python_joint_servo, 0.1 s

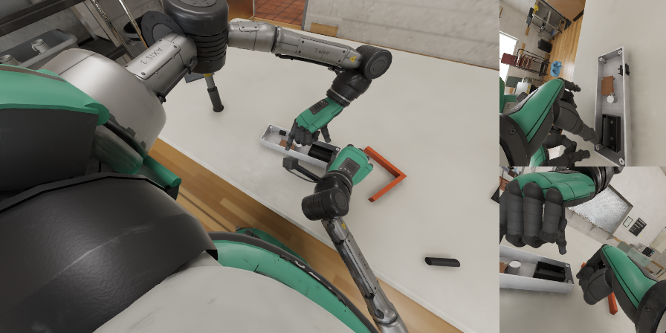R joints 14 15 -56 120 -47 -78 72, 447 2 63, 52 5 -85, 84 -22 50, 0, tips 21 44 80, 18 45 124, 6 43 74, -10 40 66, -22 38 60. L joints 98 23 -105 80 -69 106 4, 442 102 82, -16 -23 -96, 68 -73 6, 72, tips 15 13 123, 16 -106 124, 6 -44 74, -10 -40 66, -21 -39 59. Torso joints 221. Base. Head 35 54. Camera 122 42 493, 35 34 -87, 57 -82 -9
right.servo_j([0.244, 0.265, -0.979, 2.095, -0.820, -1.360, 1.254])
right.gripper.move(0.000)
right.move_thumb(0.021, 0.044, 0.080)
right.move_index(0.018, 0.045, 0.124)
right.move_middle(0.006, 0.043, 0.074)
right.move_ring(-0.010, 0.040, 0.066)
right.move_little(-0.022, 0.038, 0.060)
left.servo_j([1.716, 0.397, -1.841, 1.389, -1.201, 1.848, 0.076])
left.gripper.move(0.072)
left.move_thumb(0.015, 0.013, 0.123)
left.move_index(0.016, -0.106, 0.124)
left.move_middle(0.006, -0.044, 0.074)
left.move_ring(-0.010, -0.040, 0.066)
left.move_little(-0.021, -0.039, 0.059)
torso.move(0.221)
base.move(0.000, 0.000, 0.000)
head.move(0.617, 0.943)

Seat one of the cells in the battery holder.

right.servo_j([0.244, 0.266, -0.979, 2.094, -0.820, -1.359, 1.256])
right.move_thumb(0.021, 0.045, 0.081)
right.move_index(0.018, 0.047, 0.124)
right.move_middle(0.006, 0.043, 0.075)
right.move_little(-0.022, 0.038, 0.059)
left.servo_j([1.715, 0.397, -1.840, 1.388, -1.202, 1.849, 0.075])
left.gripper.move(0.071)
left.move_thumb(0.016, 0.012, 0.124)
left.move_index(0.015, -0.104, 0.124)
left.move_middle(0.006, -0.043, 0.074)
left.move_ring(-0.010, -0.040, 0.065)
left.move_little(-0.021, -0.038, 0.059)
head.move(0.615, 0.943)
